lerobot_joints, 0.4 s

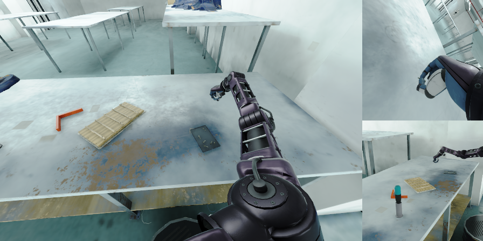R joints 49 57 -11 47 60 -68 -39, 530 -577 67, 1 -16 -99, 100 7 0, 0, tips 15 33 90, 16 44 92, 6 36 58, -8 35 52, -18 33 47. Torso joints 550. Base. Head -34 44. Camera 119 -49 515, 59 -40 -70, -56 -83 0
{"j1.pos": 49.0, "j2.pos": 57.2, "j3.pos": -11.5, "j4.pos": 47.1, "j5.pos": 59.7, "j6.pos": -67.5, "j7.pos": -38.6, "grip.pos": 0, "thumb_x.pos": 14.6, "thumb_y.pos": 32.8, "thumb_z.pos": 90.5, "index_x.pos": 15.8, "index_y.pos": 43.8, "index_z.pos": 91.7, "middle_x.pos": 5.6, "middle_y.pos": 36.5, "middle_z.pos": 58.4, "ring_x.pos": -8.5, "ring_y.pos": 34.7, "ring_z.pos": 52.3, "little_x.pos": -17.9, "little_y.pos": 33.1, "little_z.pos": 47.2, "t1.pos": 550.4, "forward.pos": 0.0, "left.pos": 0.0, "turn_left.pos": 0.0, "pan.pos": -34.0, "tilt.pos": 44.5}

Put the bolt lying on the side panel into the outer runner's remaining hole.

{"j1.pos": 41.9, "j2.pos": 56.3, "j3.pos": -10.7, "j4.pos": 59.7, "j5.pos": 59.3, "j6.pos": -64.3, "j7.pos": -35.8, "grip.pos": 0, "thumb_x.pos": 14.6, "thumb_y.pos": 33.9, "thumb_z.pos": 89.7, "index_x.pos": 15.9, "index_y.pos": 42.4, "index_z.pos": 90.5, "middle_x.pos": 5.5, "middle_y.pos": 36.6, "middle_z.pos": 58.6, "ring_x.pos": -8.5, "ring_y.pos": 34.7, "ring_z.pos": 52.4, "little_x.pos": -17.9, "little_y.pos": 33.1, "little_z.pos": 48.1, "t1.pos": 550.4, "forward.pos": 0.1, "left.pos": 0.1, "turn_left.pos": 0.0, "pan.pos": -34.0, "tilt.pos": 44.5}
